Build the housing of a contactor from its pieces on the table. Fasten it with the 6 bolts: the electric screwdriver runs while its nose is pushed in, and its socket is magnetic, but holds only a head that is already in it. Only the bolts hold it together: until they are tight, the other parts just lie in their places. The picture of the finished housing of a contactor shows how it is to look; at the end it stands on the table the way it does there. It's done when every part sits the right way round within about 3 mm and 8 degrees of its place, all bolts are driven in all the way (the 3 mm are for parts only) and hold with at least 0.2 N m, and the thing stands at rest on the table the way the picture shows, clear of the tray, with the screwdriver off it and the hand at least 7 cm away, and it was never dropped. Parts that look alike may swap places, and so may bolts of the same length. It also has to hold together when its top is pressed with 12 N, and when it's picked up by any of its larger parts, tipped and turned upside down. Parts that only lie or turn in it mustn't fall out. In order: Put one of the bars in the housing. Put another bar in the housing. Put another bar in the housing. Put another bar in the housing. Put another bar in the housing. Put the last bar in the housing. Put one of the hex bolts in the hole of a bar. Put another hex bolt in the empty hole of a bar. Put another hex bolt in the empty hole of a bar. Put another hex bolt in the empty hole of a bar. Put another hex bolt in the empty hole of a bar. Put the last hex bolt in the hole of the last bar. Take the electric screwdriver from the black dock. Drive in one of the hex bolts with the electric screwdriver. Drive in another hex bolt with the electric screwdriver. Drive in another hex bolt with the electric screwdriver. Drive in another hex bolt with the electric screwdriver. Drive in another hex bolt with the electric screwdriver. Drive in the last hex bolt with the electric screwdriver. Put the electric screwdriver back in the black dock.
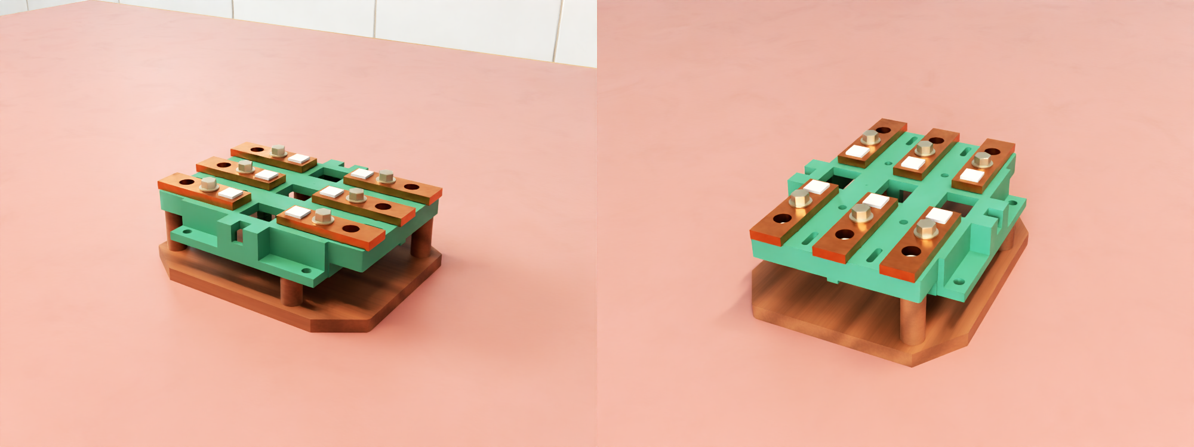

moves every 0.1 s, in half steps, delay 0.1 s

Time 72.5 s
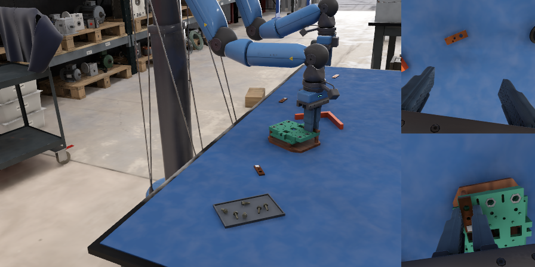C523 R580627543500600502418501443016e516562588 L617604641501600500548500588094e557569688

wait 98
R498504501501500502515
R498504501501500502506
hold
hold
hold
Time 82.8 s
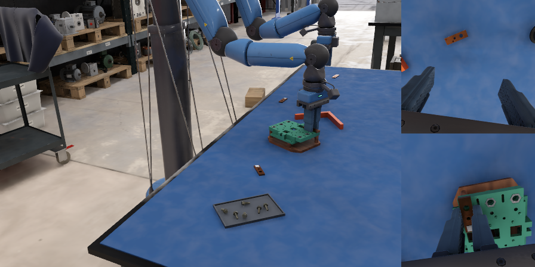C523 R580627543499600502418501443021e516562588 L617604641501600500548500588094e557569688

hold
hold
R500498500
R497494499
R495488496499502498500
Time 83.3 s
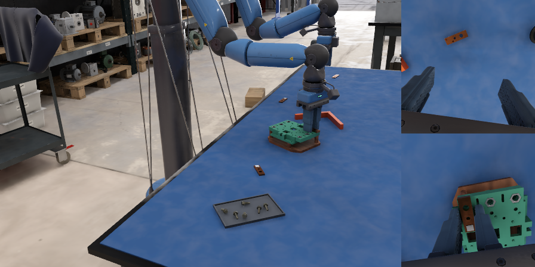C523 R580627543499600502418501443022e516562588 L617604641501600500548500588094e557569688

R492482491498504497504
R483480478497506495500
R468482463494510494500
R452488451493514492500
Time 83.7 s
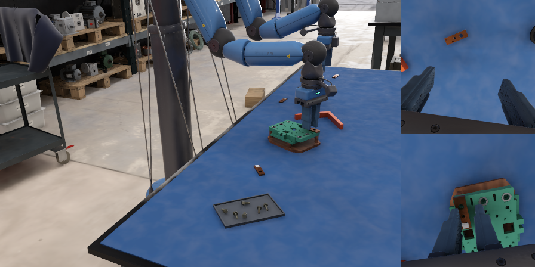C523 R577623539502600500416502446026e512564588 L617604641500600500548500588094e557569688

R442492441491518492500
R431494434492520493500
R425496428492522493504
R424500426493522495500
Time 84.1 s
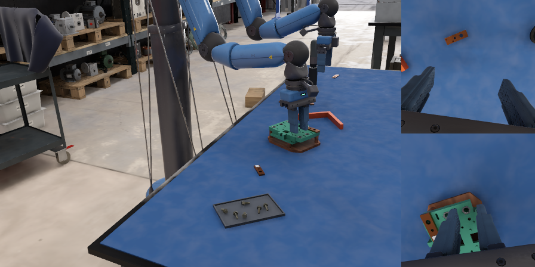C523 R565621528507600495410504457026e505566588 L617604641500600500548500588094e557569688

R425506428495522498500
R427514431498520501500
R431524438504520503500
R435534445507518505500
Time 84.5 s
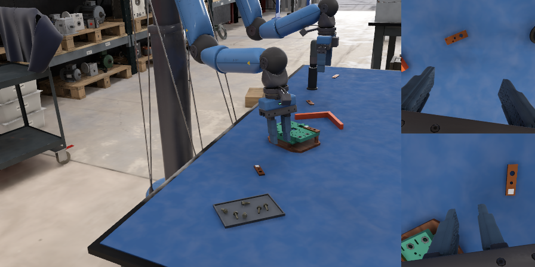C523 R546624510508599490404505474030e499566582 L617604641500600500548500588094e557569688

R441538453511514508505
R455538465512512509500
R469534478511508508500
R482524489
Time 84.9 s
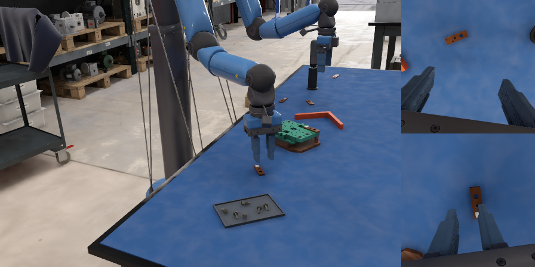C523 R535631501502600498401502484030e499562574 L617604641501600500548500588094e557569688

R492512498501502502496
hold
hold
R500500500500500500507
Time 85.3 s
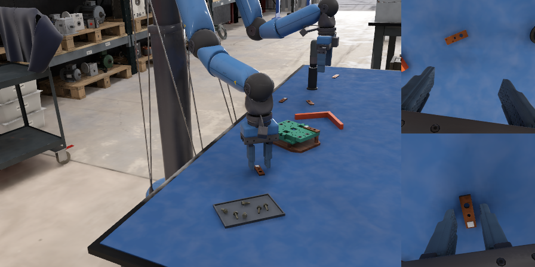C523 R533635500501600500401501486035e500560571 L617604641501600500548500588094e557569688

hold
hold
hold
hold
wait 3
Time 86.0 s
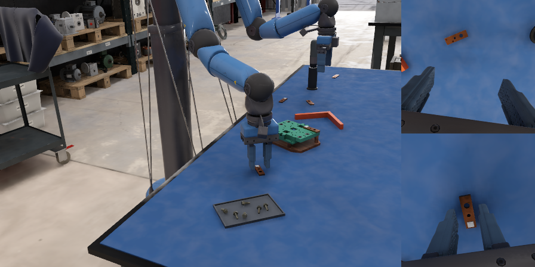C523 R533635500501600500401501486032e500560571 L617604641501600500548500588094e557569688

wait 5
R498502501
R500510504
R499516507
R498514505
R498510501500500500468
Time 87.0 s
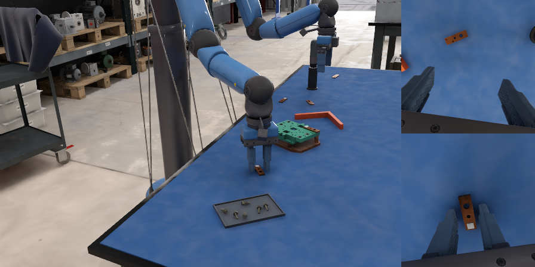C523 R533637501500600501401501486032e500560571 L617604641501600500548500588094e557569688

R499504498
hold
R500500500
hold
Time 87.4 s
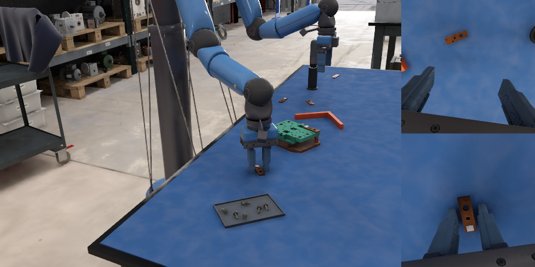C523 R533638501501600500401501486016e500560571 L617604641501600500548500588094e557569688

R500500500
hold
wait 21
R500496500
R501488502497500499500
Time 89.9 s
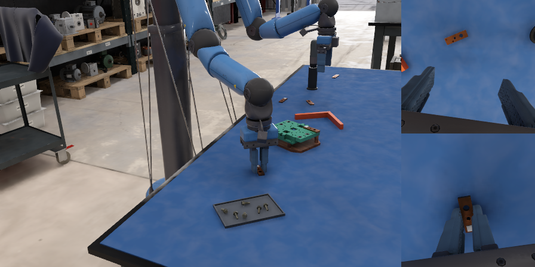C523 R533638501500600501401501486016e500560570 L617604641501600500548500588094e557569688

R503474501489502497500
R505462502480504493500
R510448501471508489500
R512436500462510485500
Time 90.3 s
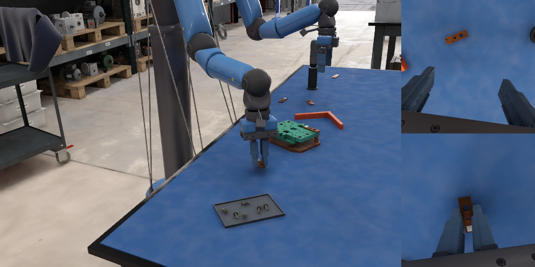C523 R533632501504599489401503488016e497564577 L617604641500600500548500588094e557569688

R513430507458514482500
R514428517456518479500
R519438526456520474500
R524452535458522471500
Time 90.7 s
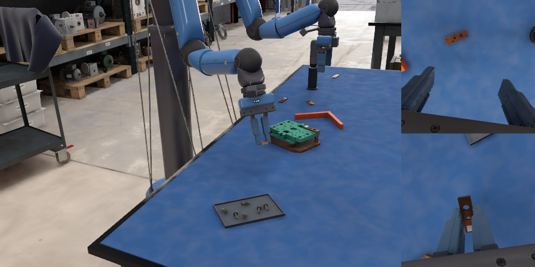C523 R537617503515589457401515497016e490572595 L617604641500600500548500588094e557569688

R528462542460524465500
R531468547461524460500
R531472547469518460500
R530474541475510464500
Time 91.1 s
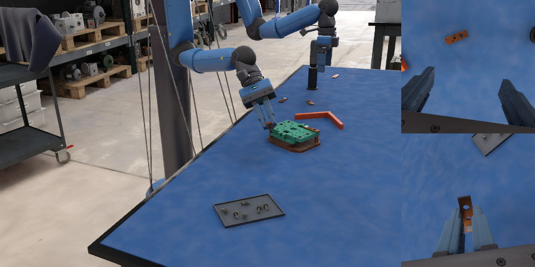C523 R544608514527564428411545506016e477575617 L617604641500600500548500588094e557569688

R522478527482506471500
R512482516489502481500
R507490508495500491500
hold
